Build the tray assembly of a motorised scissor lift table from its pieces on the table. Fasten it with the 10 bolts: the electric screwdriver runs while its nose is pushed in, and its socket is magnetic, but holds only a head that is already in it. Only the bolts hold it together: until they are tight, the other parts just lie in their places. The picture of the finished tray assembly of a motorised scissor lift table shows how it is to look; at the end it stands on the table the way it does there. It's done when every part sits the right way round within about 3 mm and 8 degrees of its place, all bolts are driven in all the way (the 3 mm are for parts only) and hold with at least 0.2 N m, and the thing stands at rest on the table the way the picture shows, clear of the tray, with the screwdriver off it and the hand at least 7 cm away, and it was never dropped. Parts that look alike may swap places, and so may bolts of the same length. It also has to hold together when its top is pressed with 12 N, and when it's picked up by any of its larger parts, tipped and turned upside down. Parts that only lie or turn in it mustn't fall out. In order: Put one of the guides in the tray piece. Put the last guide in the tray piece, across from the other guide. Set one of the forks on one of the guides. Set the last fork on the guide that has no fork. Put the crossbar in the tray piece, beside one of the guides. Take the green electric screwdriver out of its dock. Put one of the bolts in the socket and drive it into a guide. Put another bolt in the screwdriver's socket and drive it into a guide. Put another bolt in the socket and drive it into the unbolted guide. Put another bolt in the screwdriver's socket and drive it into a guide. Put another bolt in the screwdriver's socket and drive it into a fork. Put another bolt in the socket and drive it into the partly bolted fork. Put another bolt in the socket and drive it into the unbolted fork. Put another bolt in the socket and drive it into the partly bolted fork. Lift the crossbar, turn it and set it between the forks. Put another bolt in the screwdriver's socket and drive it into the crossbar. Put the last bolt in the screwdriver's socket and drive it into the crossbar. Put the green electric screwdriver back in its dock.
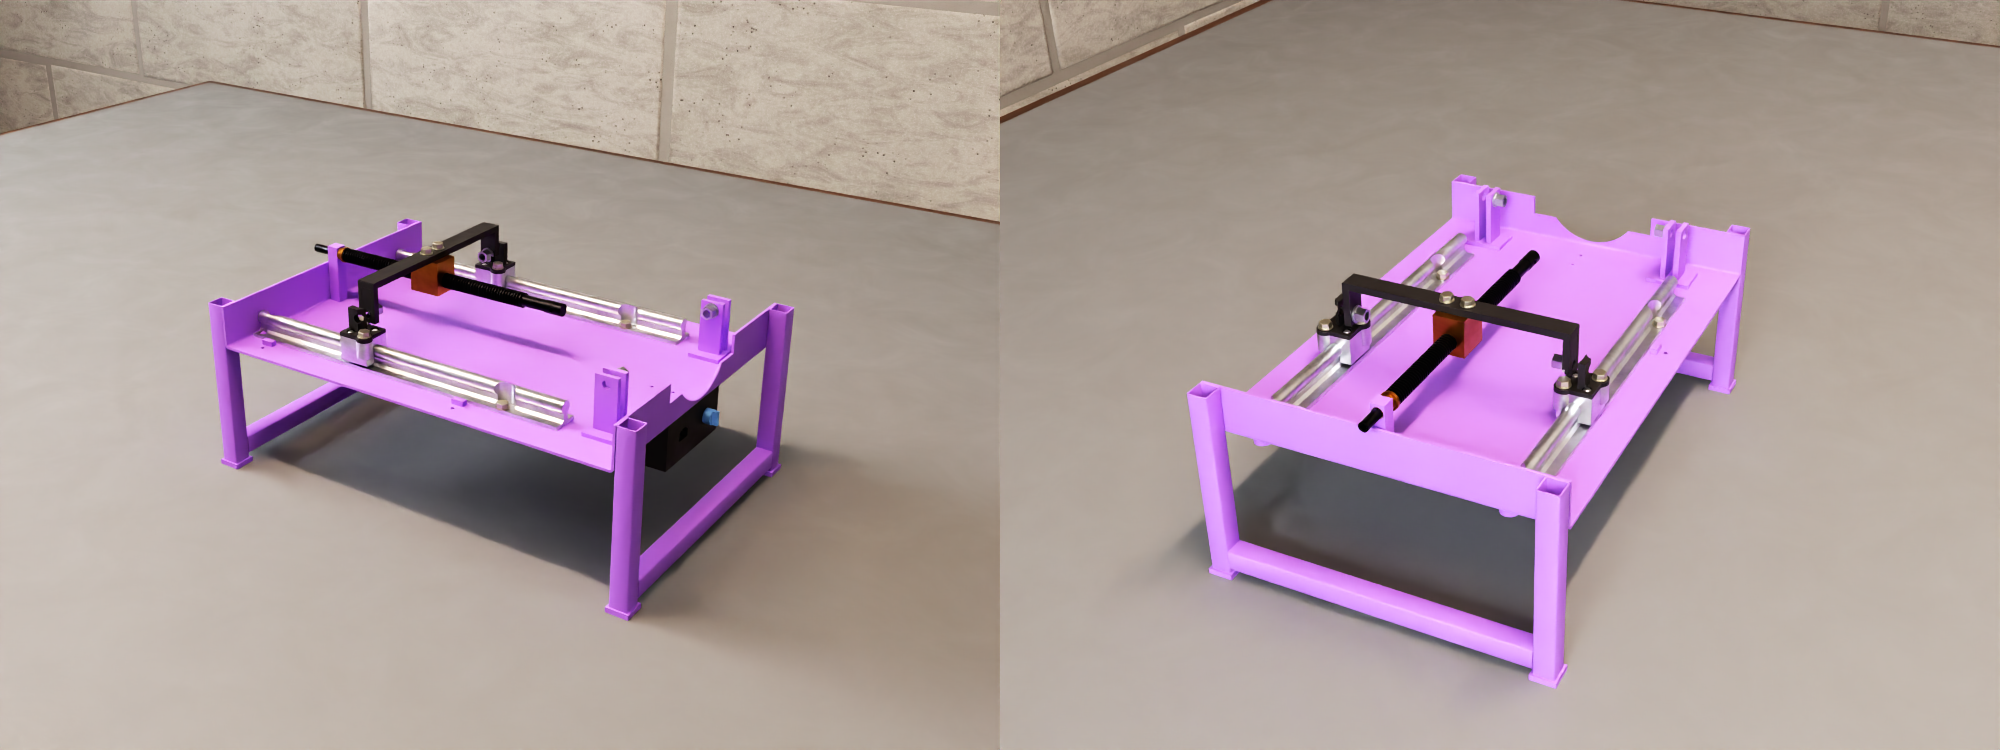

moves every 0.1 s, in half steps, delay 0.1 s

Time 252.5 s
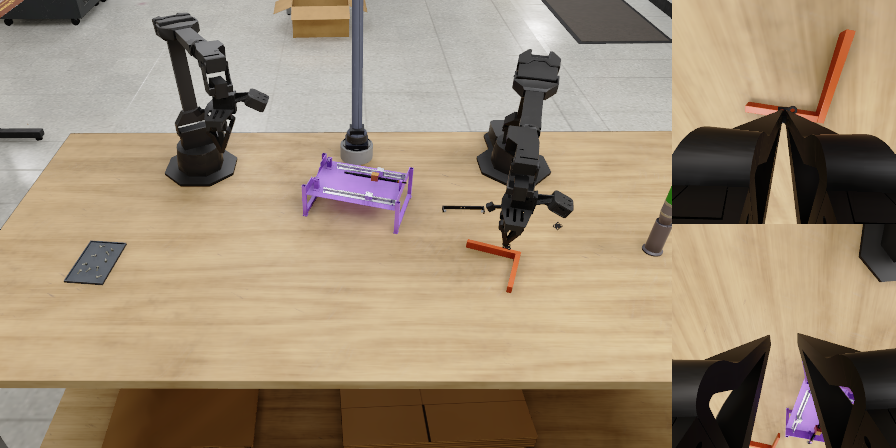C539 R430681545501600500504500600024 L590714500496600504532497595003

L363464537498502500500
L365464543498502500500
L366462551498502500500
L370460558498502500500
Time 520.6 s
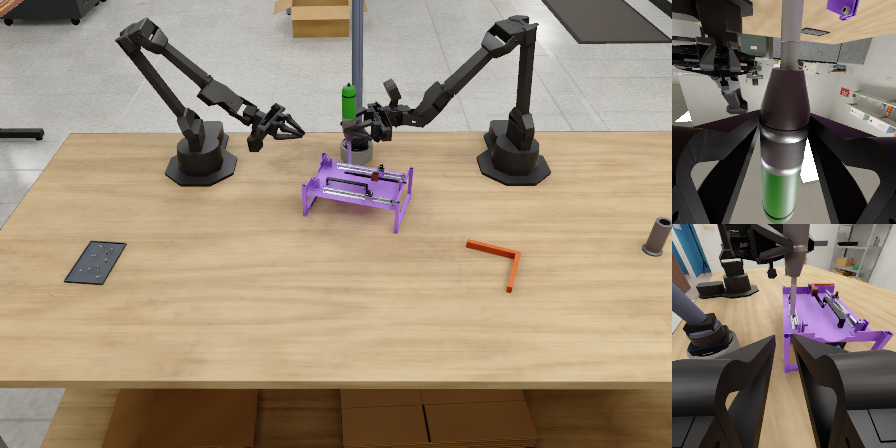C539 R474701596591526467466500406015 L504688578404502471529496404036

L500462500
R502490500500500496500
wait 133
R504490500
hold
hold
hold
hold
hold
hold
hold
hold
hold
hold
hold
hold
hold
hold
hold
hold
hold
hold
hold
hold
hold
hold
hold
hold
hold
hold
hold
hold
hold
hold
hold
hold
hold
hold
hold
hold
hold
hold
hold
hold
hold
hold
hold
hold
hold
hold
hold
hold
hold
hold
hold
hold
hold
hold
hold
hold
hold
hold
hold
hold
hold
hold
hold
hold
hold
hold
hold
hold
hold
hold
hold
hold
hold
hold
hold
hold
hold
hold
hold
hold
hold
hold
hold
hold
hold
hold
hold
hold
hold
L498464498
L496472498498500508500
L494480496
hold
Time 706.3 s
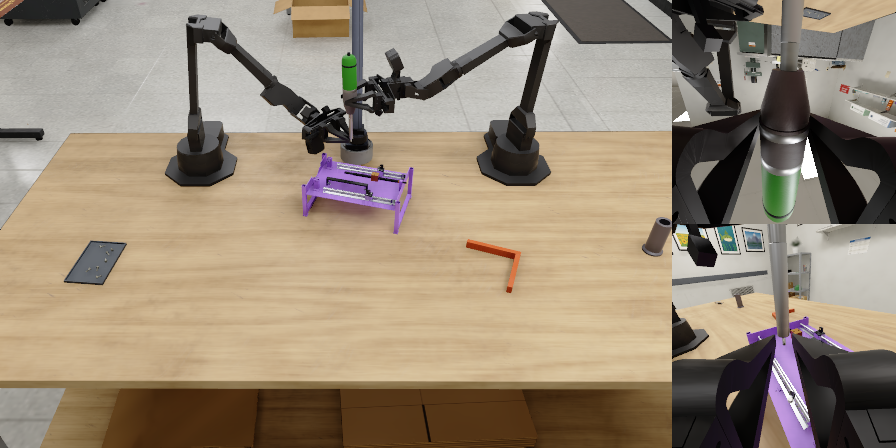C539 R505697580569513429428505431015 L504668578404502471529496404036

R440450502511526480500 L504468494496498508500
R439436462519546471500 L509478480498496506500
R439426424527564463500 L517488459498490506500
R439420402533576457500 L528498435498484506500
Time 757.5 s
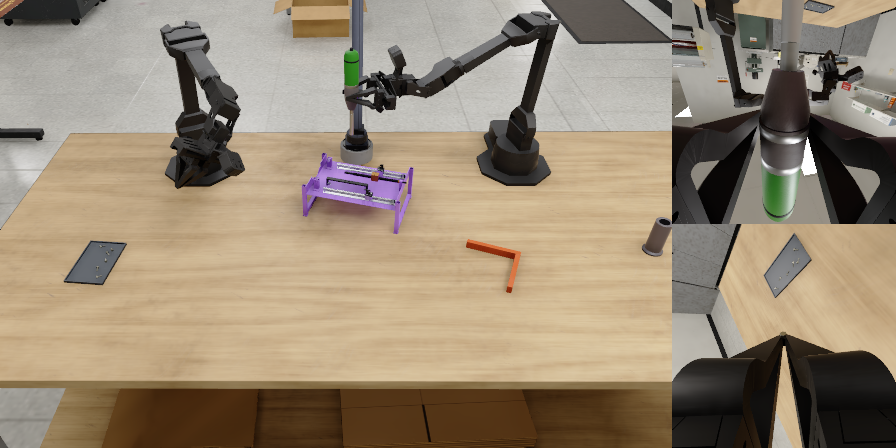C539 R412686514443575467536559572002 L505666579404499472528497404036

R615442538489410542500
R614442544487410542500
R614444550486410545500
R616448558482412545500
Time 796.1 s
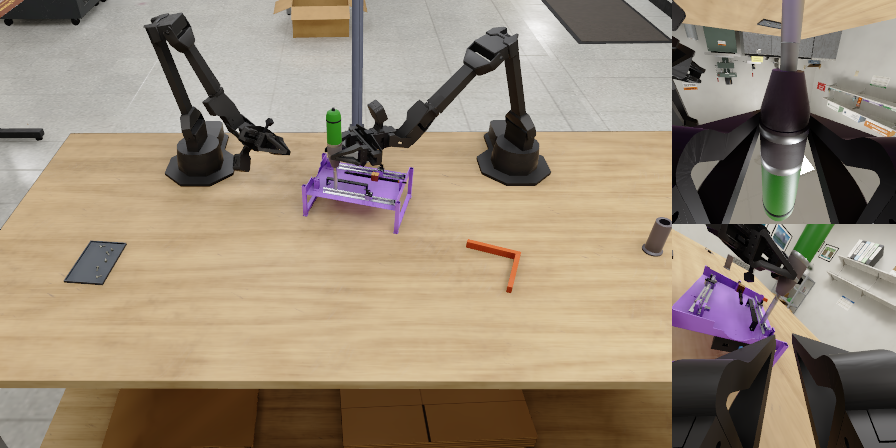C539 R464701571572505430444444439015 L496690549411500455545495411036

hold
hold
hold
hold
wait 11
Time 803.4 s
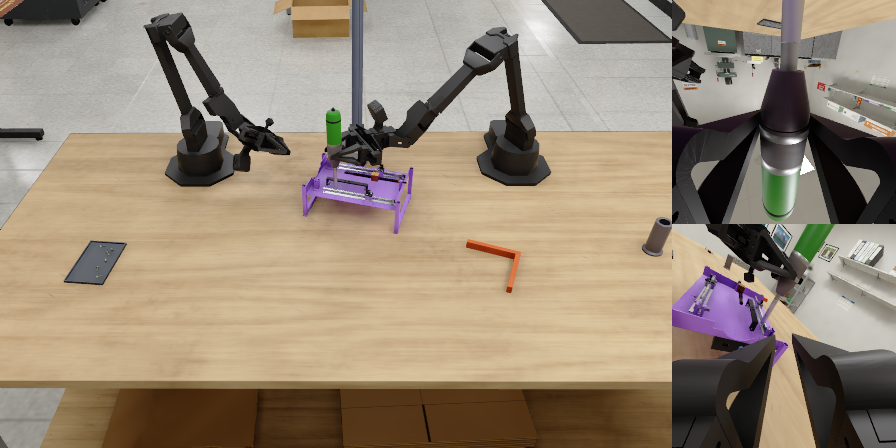C539 R464701571572505430444444439015 L496690548411500455545495411036

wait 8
L498476500
R502494496
R499492482502508496500 L498486500498500504500
R497488462504520492503 L500496500498500502500
R488486436510534486500 L500502500498500500500
R479482413511546480497 L500506502
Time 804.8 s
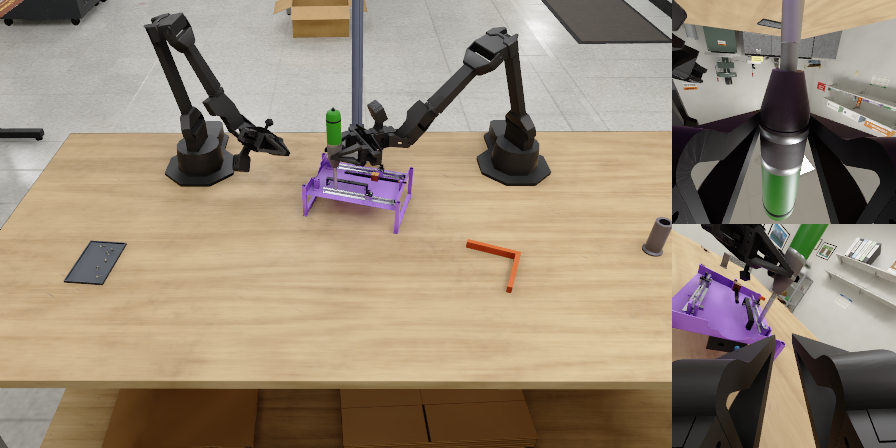C539 R463701568568505427440446441018 L496690548411499455545495411036

R462478391513560474500 L500506502500500498500
R448476378515570467500 L500508502
R432478372517576463500
R418482375517580461500 L500510500
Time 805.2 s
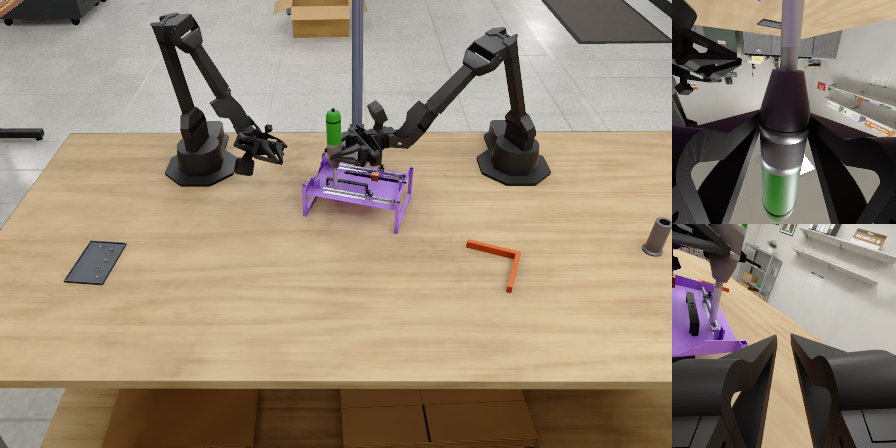C539 R457699552542505409418460460012 L496691549411499455545495411036

R406488379515582459500 L500510500
R396492389513584458503 L500512500502500498500
R387498400510584456500
R381502410510586454500 L500512500
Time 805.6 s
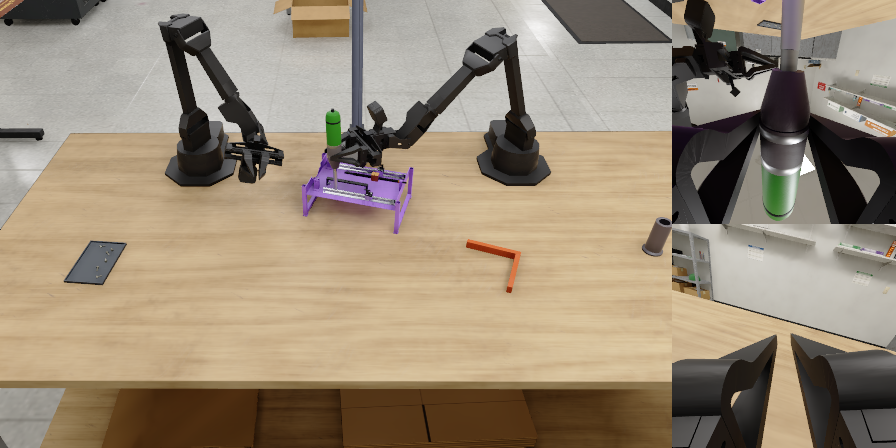C539 R441698533500510401402481499015 L496691549411500455545494411036

R377506422508586452496 L500514500
R376512432506588452500 L502514500502500496500
R378518444504588450500 L502514500
R380522454504588450500
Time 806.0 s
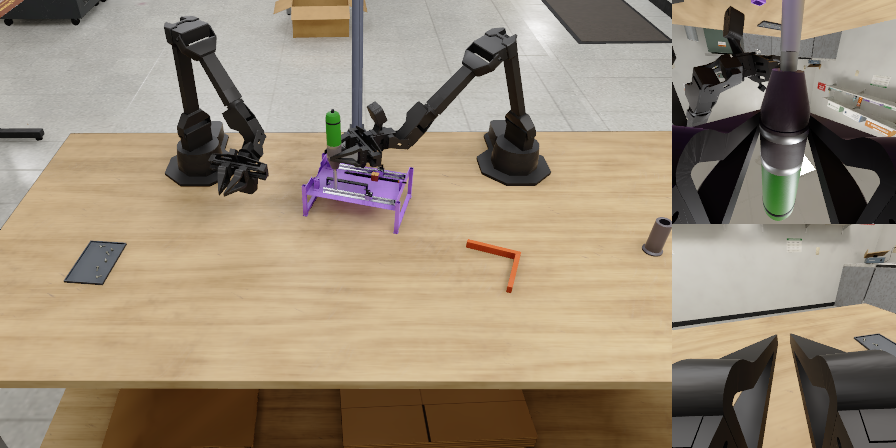C539 R422701521458521412410504544011 L496692549411500455545494411036

R385526466500586448500
R391528474498586448500 L502514500
R395532482496586448500
R401534485494586448500 L502516500
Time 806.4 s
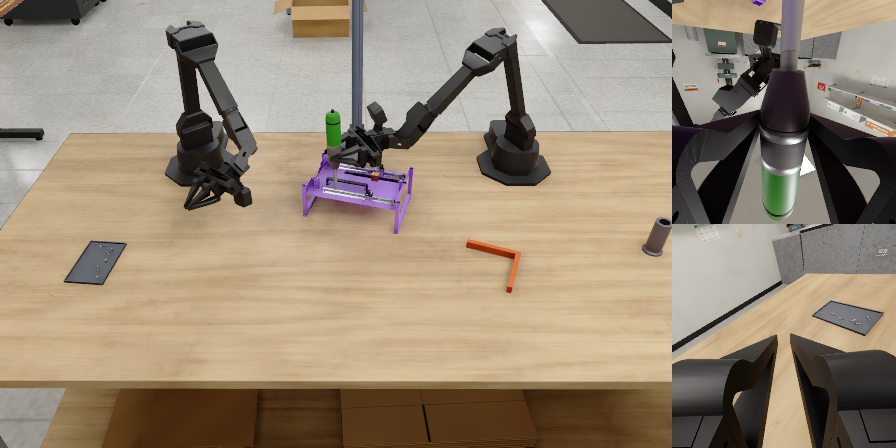C539 R405706516432537436439522577011 L496692549411500455545494411036

R408536487492586446500
R416536489490586446500
R422536489488586446500
R427536486486586446500 L502516500
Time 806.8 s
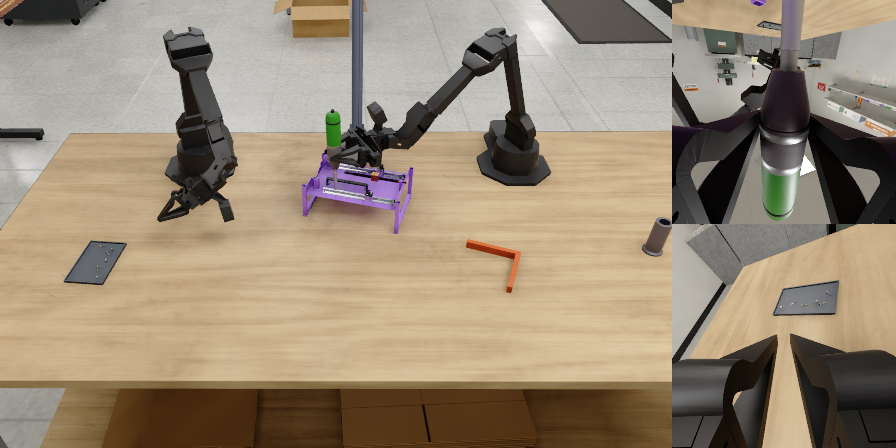C539 R388713514424559475496534594011 L496692549411500455545494411036

R433534482484584447500
R437532478480584447500
R441526474478584447500 L502516500
R441522468476584447500
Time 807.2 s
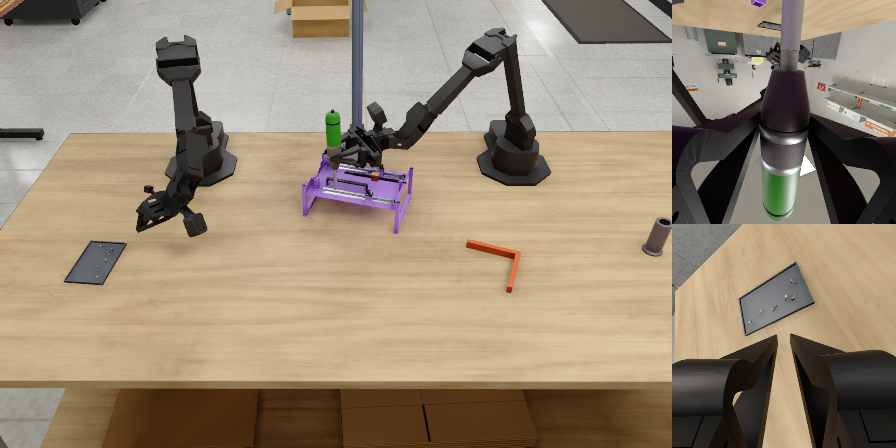C539 R377720513439579502548535581011 L496692549411500455545494411036

R441516462474582447500 L502516502
R438510456472580447500
R434502450470578447500 L502516502
R432496444468576449500
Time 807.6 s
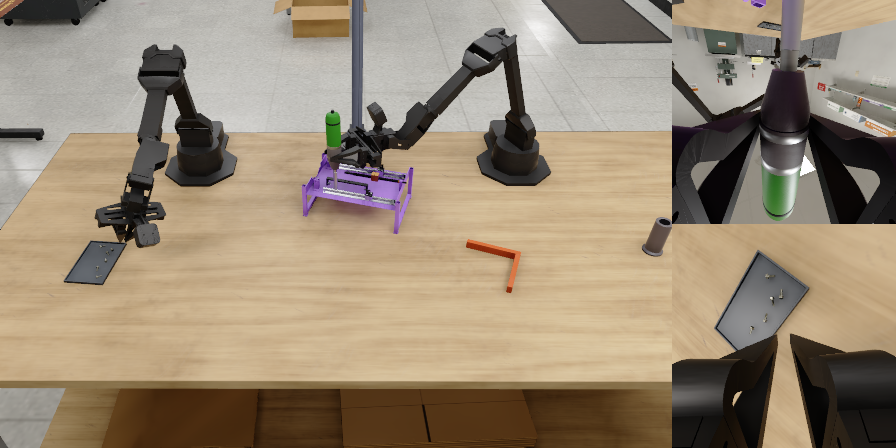C539 R367725508468594513586523545011 L496692549411500455545494411036

R432492446470568455500 L502518502
R438496450473558461500
R453514462477542471500
R469532473483528479500
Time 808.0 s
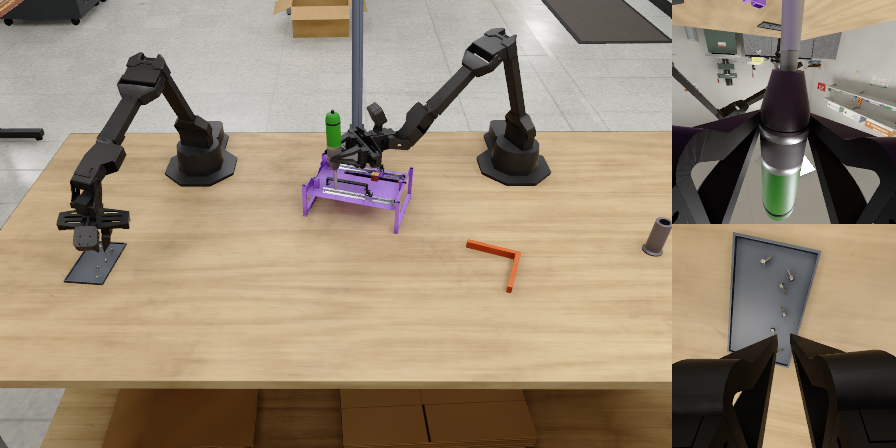C539 R358726502494600507599505512011 L496692549411500455545494411036

R483540479488516488500
R493536484
R500522490
hold
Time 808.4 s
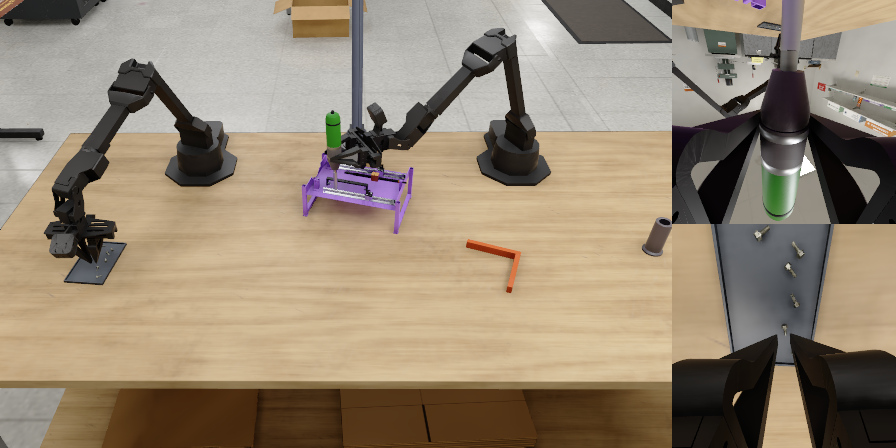C539 R354732499504600501600496499011 L496692549411500455545494411036

R500494494
R498484492496500502500
R498482492
hold
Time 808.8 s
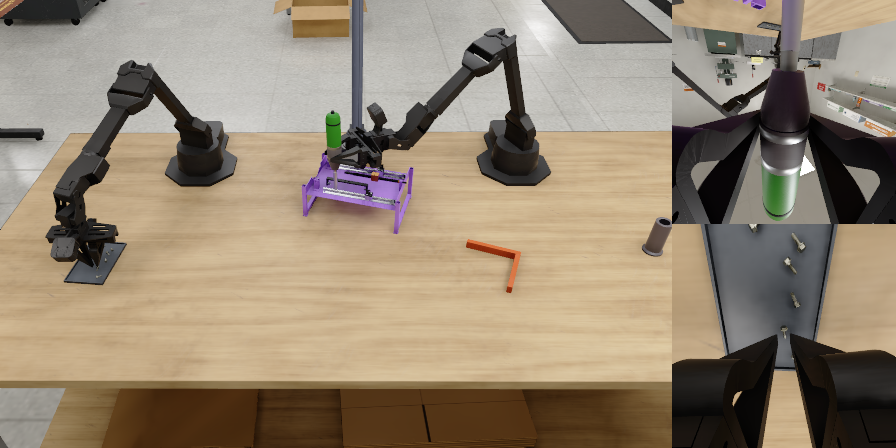C539 R354734499504600501600496499011 L496692549411500455545494411036

hold
hold
hold
hold
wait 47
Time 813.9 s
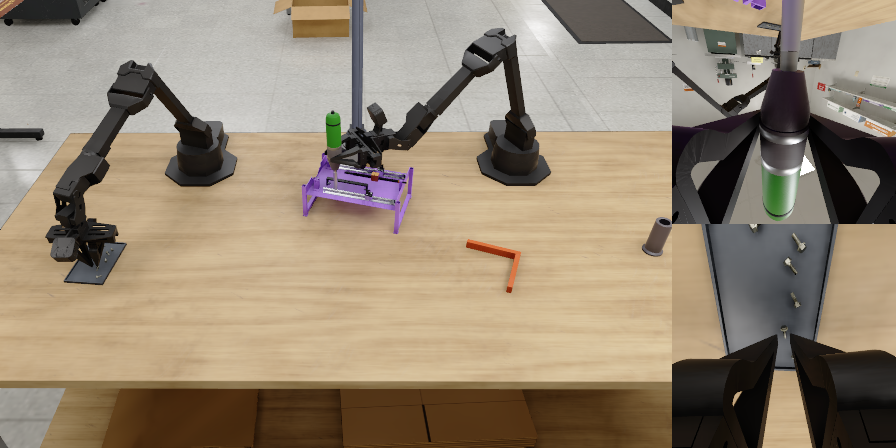C539 R354734499504600501600496499011 L496692549411500455545494411036

hold
hold
hold
hold
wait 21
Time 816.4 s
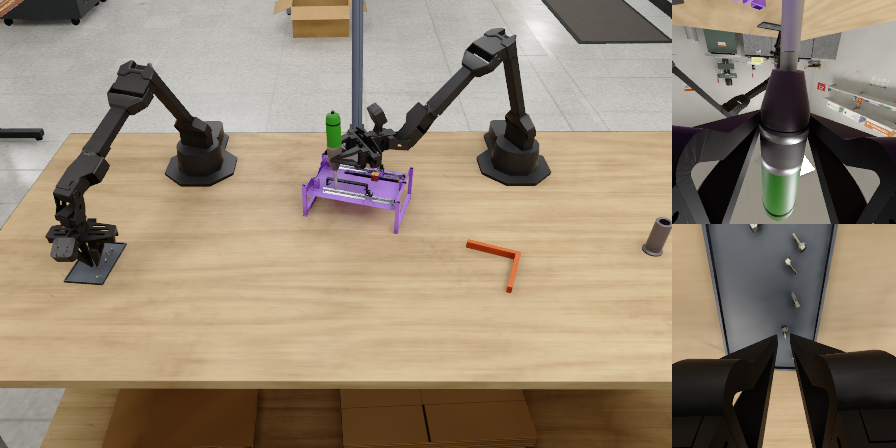C539 R354734499504600501600496499011 L496692549411500455545494411036

hold
hold
hold
hold
hold
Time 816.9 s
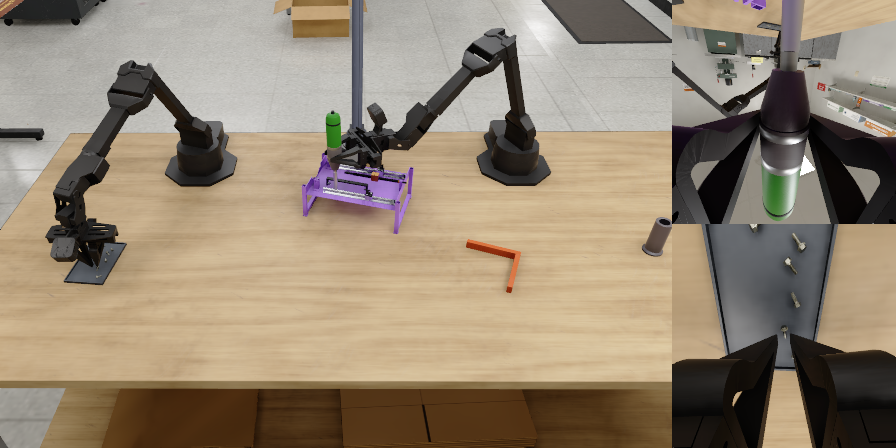C539 R354734499504600501600496499011 L496692549411500455545494411036

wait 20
R500490492 L504476502498500504500
R502504494496498500500 L508406502493500518500
R502514494498498500500 L510374504489500524500
R502522496 L508380502
R502516498 L506396502
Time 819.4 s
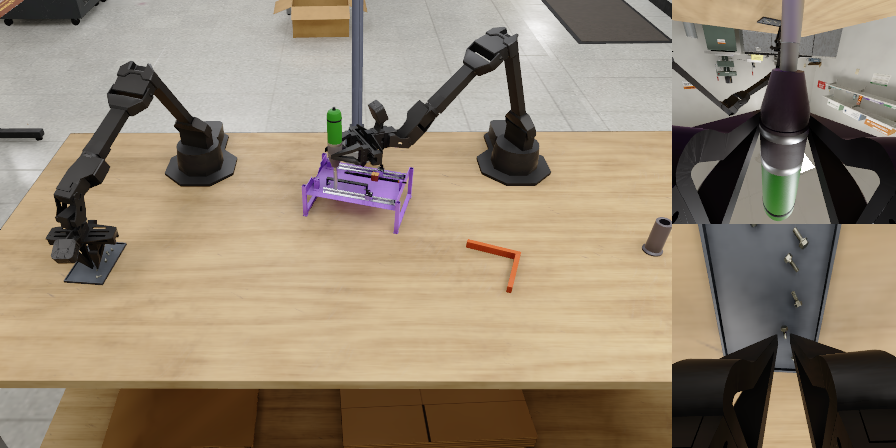C539 R354737498504600501600496499011 L496687549411496455545495411036

L502430500492500514500
R502500496 L500446498494500510500
L500448498
hold
hold
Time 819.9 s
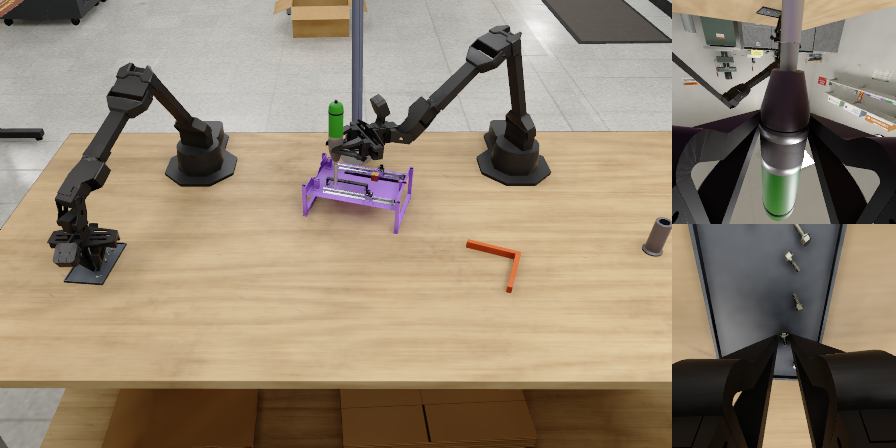C539 R354738499504600501600496499011 L496686549411495455545495411036

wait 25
R500494496
R500490494
R500488494496500502489
hold
hold
hold
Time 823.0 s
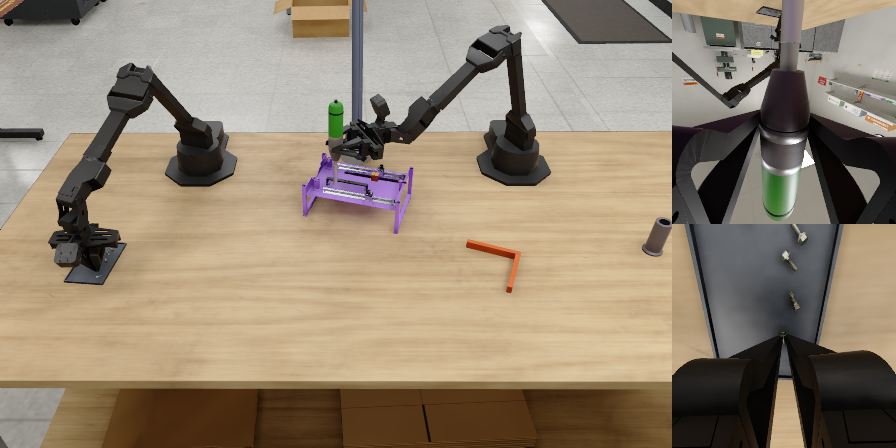C539 R354738498504600501600496500002 L496686549411495455545495411036

hold
hold
hold
hold
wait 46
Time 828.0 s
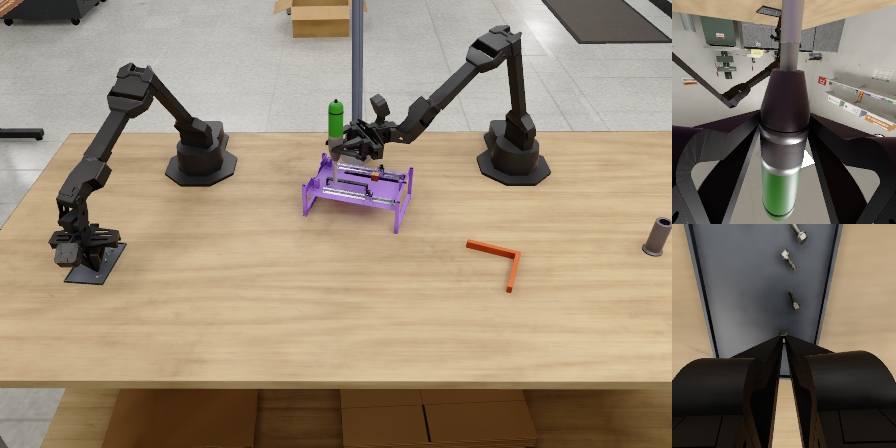C539 R354738498504600501600496500002 L496685549411495455545495411036

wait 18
R494472492 L502438502494500512500
R496448488494500502500 L502418506
R502422490494496504500 L505402520494504512500
R514400492492492506500 L509386540494506512500
R538392501494480514500 L514376568496512514500
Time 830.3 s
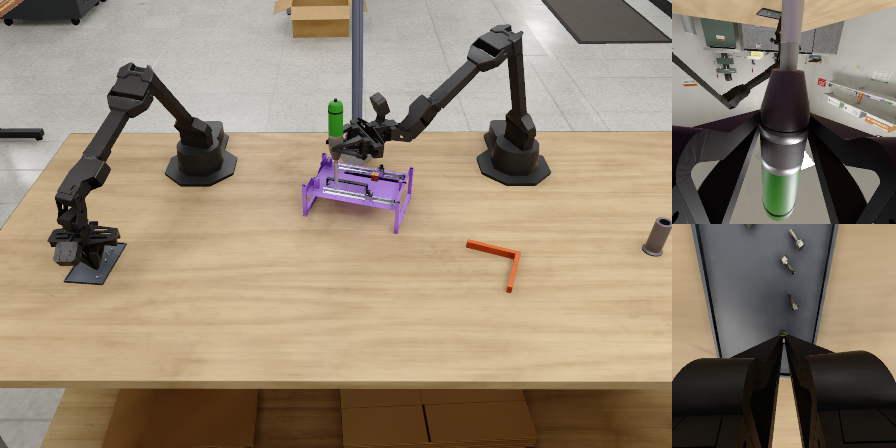C539 R355734499504600503600496501002 L497682550410496456544495410036

R567402514499466520500 L523380591496516512500
R595420529503450528500 L530386605498518510500
R616432542507438534500 L536390607498518510500
R622434550505430540500 L537396599498516510500
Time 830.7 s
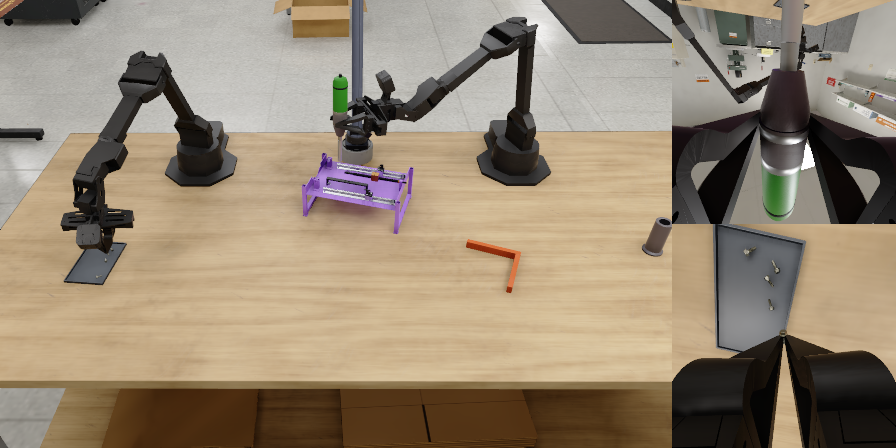C539 R367724503491599506597508523002 L499672564407497464536496407036

R620432556503424542500 L539406587498514510500
R616434556502418546500 L536418569498510510500
R610436552500414546500 L532428551498508510500
R608438544496410546500 L525438533
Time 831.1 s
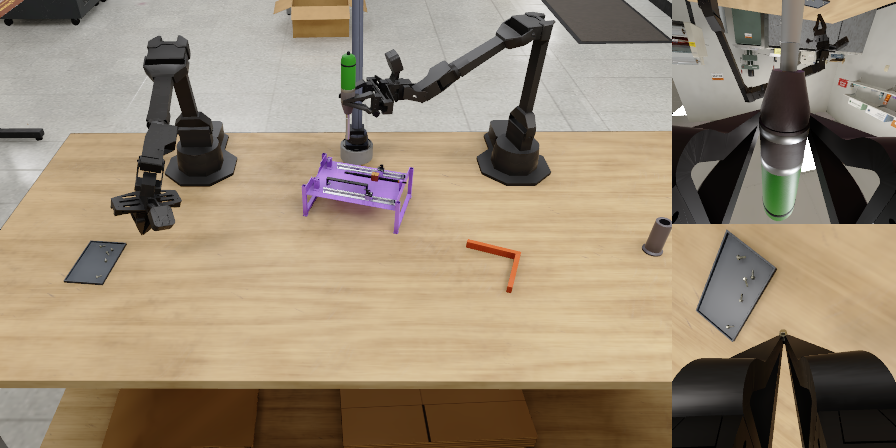C539 R387717513466594502574526563002 L504665576404497471530497405036

R605440538494408546500
R605440532490408544500 L512452510
R607442528488408544500 L508458504
R611442524485408543500 L506458502496500508500
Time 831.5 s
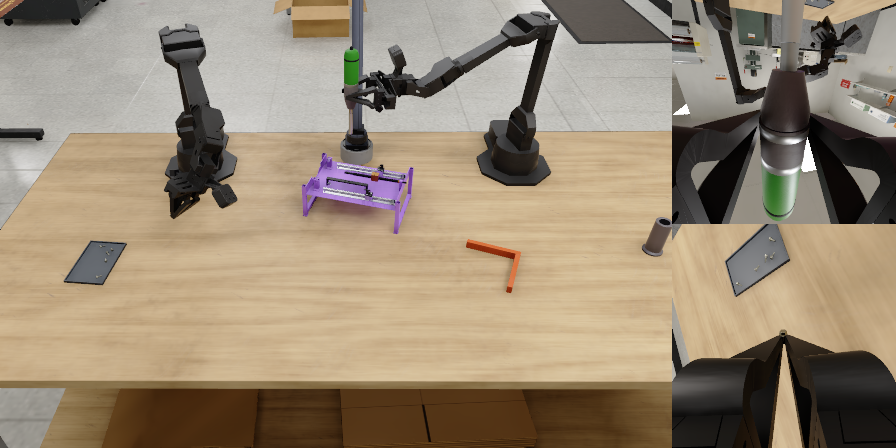C539 R404711519448583478525539589002 L505665578404498471529497404036

R615444524483408543500
R617442528481408541500
R621442534479408539500 L506456502
R624442542477408537500
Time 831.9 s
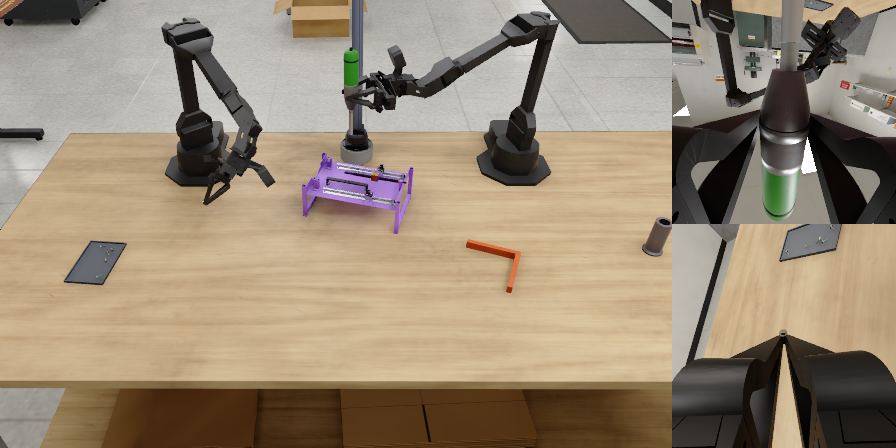C539 R423704524450568446469544584002 L505665578404499471529497404036

R628442548475408537500
R630446558473410535500
R632450564473412533500
R631454572471414529500
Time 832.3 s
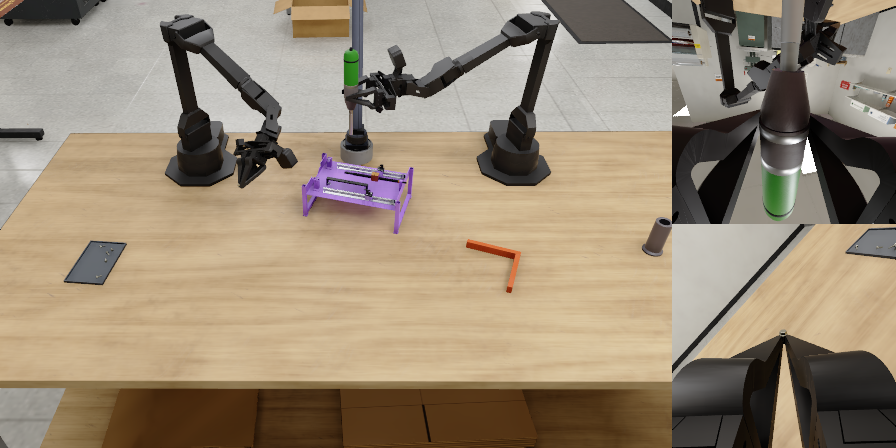C539 R444698532472551419425541552002 L505665578404499471529497404036

R629458578471416527500
R625466586471420523500
R623476592473424523500
R619482598473428521500
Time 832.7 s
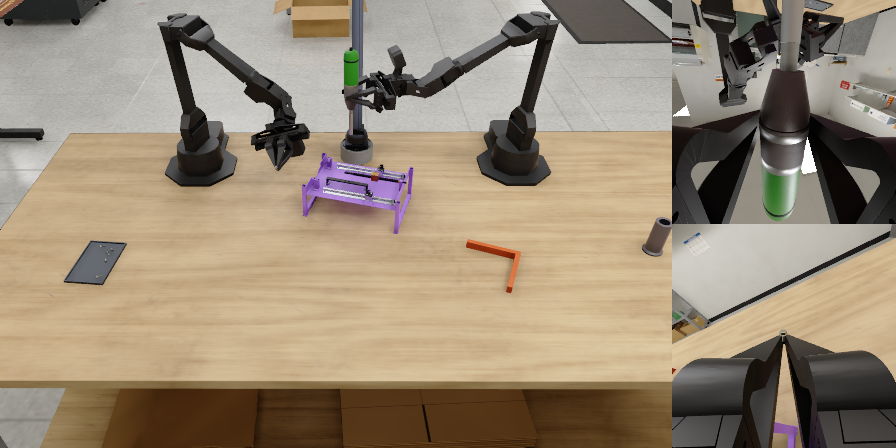C539 R464695546504537407405531508002 L505665578404499471529497404036

R616488602475430519500
R608496608475432519500
R602500615475432517500
R592502621476434515500
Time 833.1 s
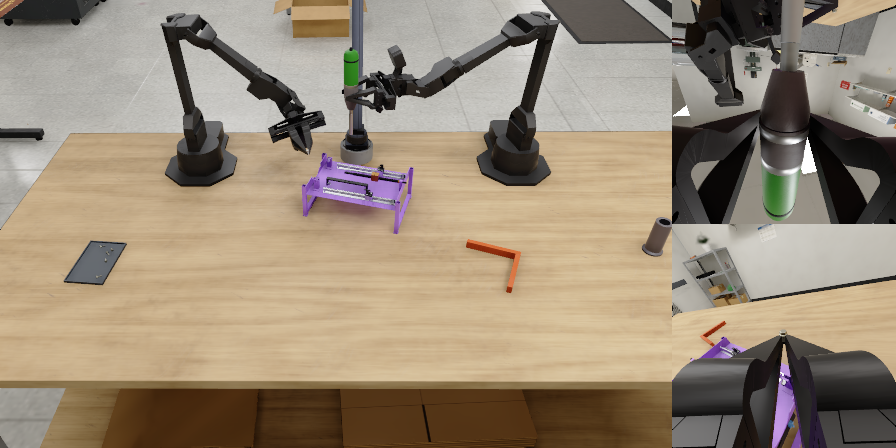C539 R481694562536527410407520469002 L505665578404499471529497404036

R584504625476438513500
R578502617478444511500
R576502601482450507500
R574500561486460504500
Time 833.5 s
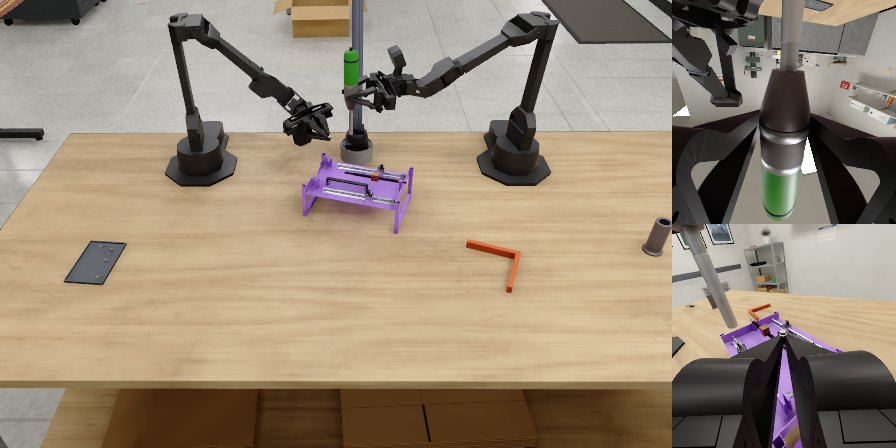C539 R494695581561520423421508439002 L505665578404499471529497404036

R573498518490474500500
R565492484
R555488466
R539486471
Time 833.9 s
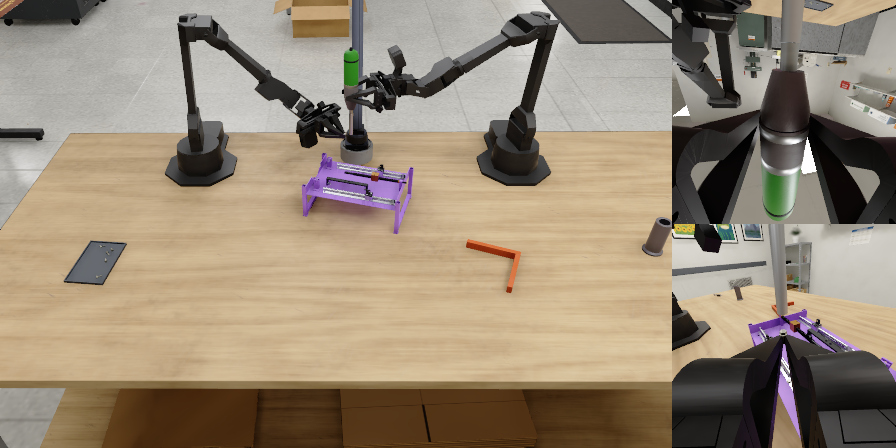C539 R503696582569519430428504431002 L505665578404499471529497404036

R525486483
hold
R508484500
hold
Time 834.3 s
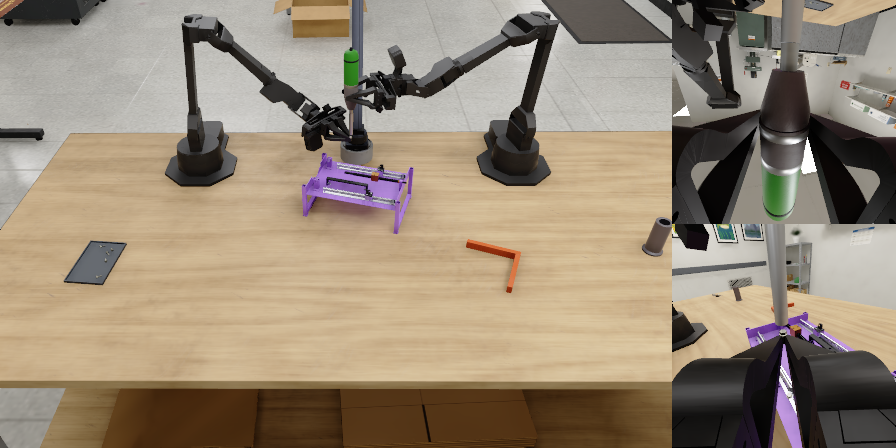C539 R506696580569519430428504431002 L505665578404499471529497404036

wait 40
R504484500
hold
hold
hold
hold
hold
hold
hold
hold
hold
hold
hold
hold
hold
hold
hold
hold
hold
hold
hold
hold
hold
hold
hold
hold
hold
hold
hold
hold
hold
hold
hold
hold
hold
hold
hold
hold
hold
hold
L502462502
L498474502496502506500
L496480502
L494482500
L498478498
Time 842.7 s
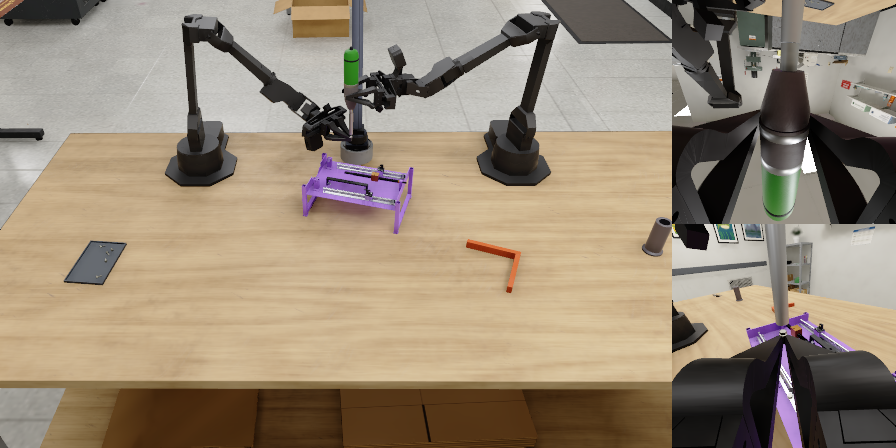C539 R506696580569519430428504431002 L504666578404499472528496404036

L500464500
L504456500496500510500
hold
hold
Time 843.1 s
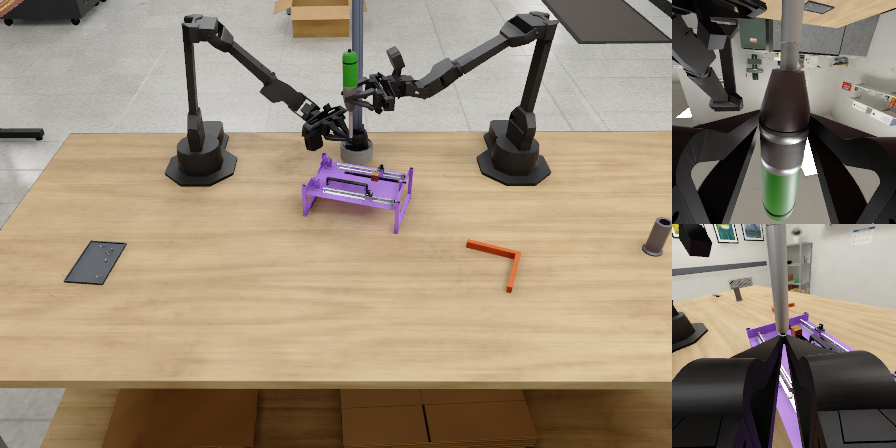C539 R506696580569519430428504431002 L504667579404500472528496404036

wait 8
L504456500
L500464500496500508500
R504482500 L496478502496500506500
R506470500498500492500 L494496504496502500500
R508458500496500488500 L494512504496502496500
R508454500 L494514504498502494500
R510452500496498486500 L496514504
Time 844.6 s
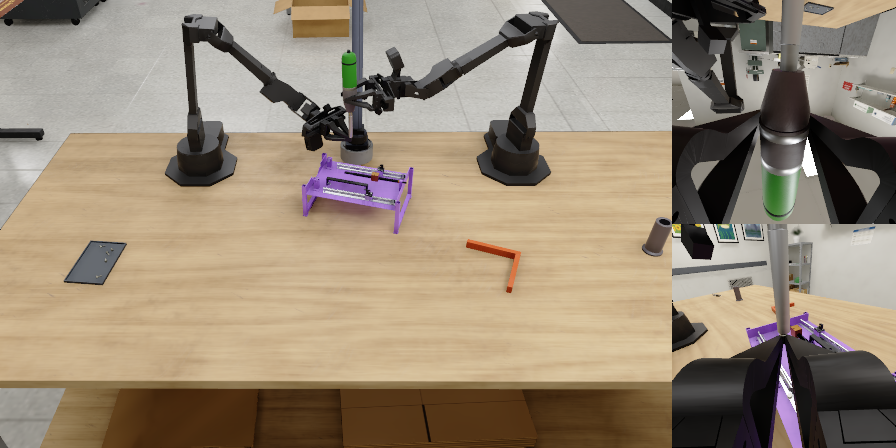C539 R506696580569519430428504431002 L504668579404501473527494404036

L496512502
R508454500 L496506502
R508464504496498490500 L498494502502502502500
R506474504498498494500 L498478502500502506500
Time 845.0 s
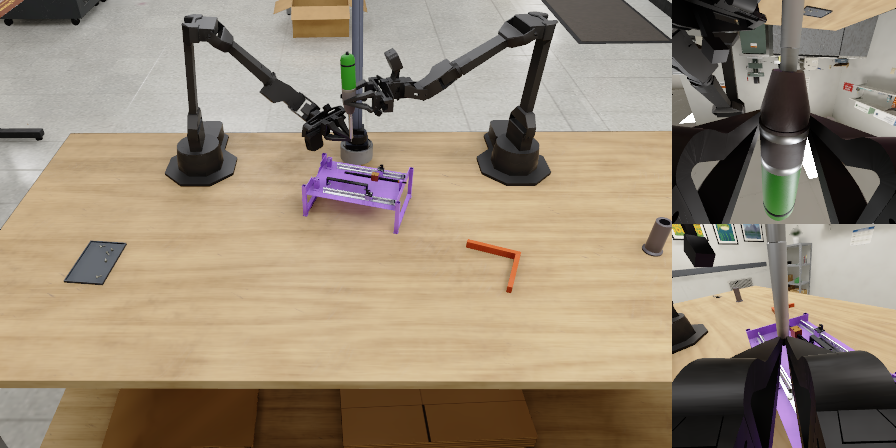C539 R506696580569518430428505431002 L504669579404502473527493404036

R504476504 L498476502500500508500
L498476502500500508500
hold
hold
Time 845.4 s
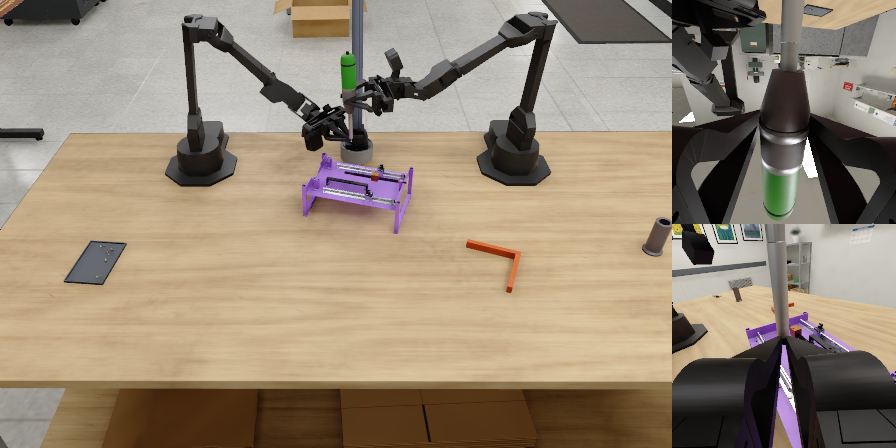C539 R506696580569519430428505431001 L504668578404501473527493404036

R506474504
hold
hold
hold
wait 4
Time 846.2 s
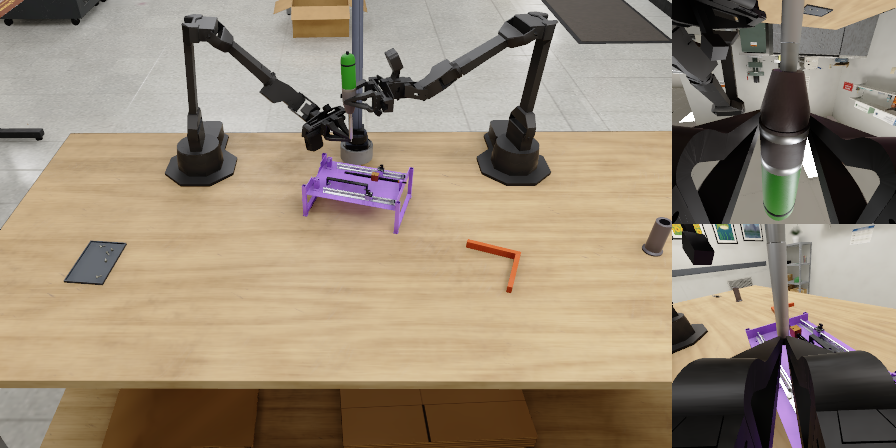C539 R506696579569519430428505431001 L504668578404501473527493404036

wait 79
R506474504 L498476504
R504478502498500494500 L500468502498500508500
R504482500500500496514 L502460502498500510500
L502458502
R504482500 L502456502
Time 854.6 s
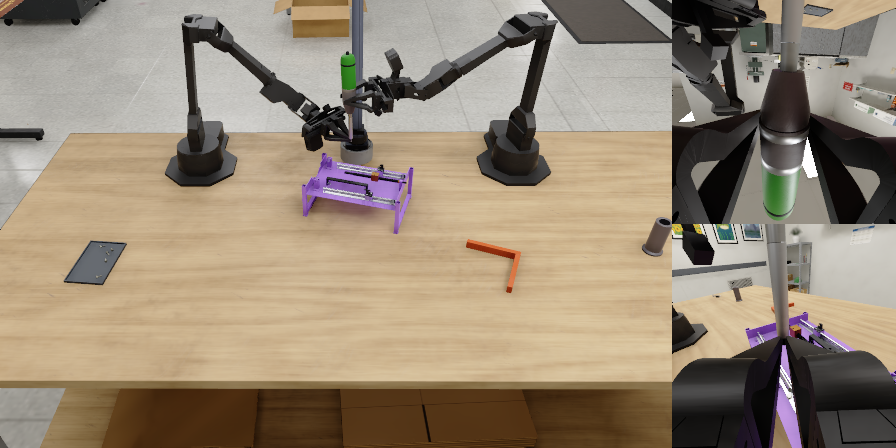C539 R506696580569519430428505431005 L504668578404501473527493404036

L502456502496500510500
R502482502500500494500 L502456502
R492482510 L502458502
R481480523 L502460502
